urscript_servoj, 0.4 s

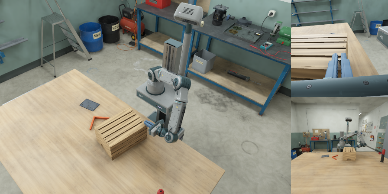R joints -69 60 -30 89 -26 98 -39, 424 210 180, -4 -99 -16, -100 4 1, 6. Torso joints 507. Base. Camera 1187 840 1351, -56 -47 -68, -66 75 2
servoj([-1.2033, 1.0513, -0.5234, 1.5519, -0.4547, 1.7084, -0.6827])
rq_move(241)
set_torso([0.507])
set_base([0.000, 0.000, 0.0000])

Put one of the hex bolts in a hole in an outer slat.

servoj([-1.2021, 1.0550, -0.5216, 1.5497, -0.4528, 1.7067, -0.6816])
rq_move(255)
